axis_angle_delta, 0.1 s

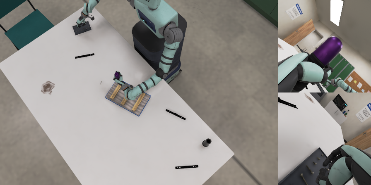R 432 -506 32, 7 -2 -100, 97 -22 7, 2, tips 15 29 90, 15 50 92, 6 36 62. L 492 112 197, -65 -73 23, -76 63 -17, 0, tips 31 -52 87, 16 -28 63, 4 -27 62. Base. Camera 833 875 1909, -19 -29 -94, -76 65 -5

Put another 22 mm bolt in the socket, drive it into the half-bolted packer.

right position: 0.0 0.0 0.0; thumb: 0.0 0.0 0.0; index: 0.0 0.0 0.0; middle: 0.0 0.0 0.0
left position: 0.0 -0.1 0.1; rotation: -0.74 0.57 -0.35 1.1; thumb: -0.2 -1.1 -0.7; index: 0.1 -1.0 -2.2; middle: 0.1 -1.1 -1.4
base: 0.0 0.0 0.0
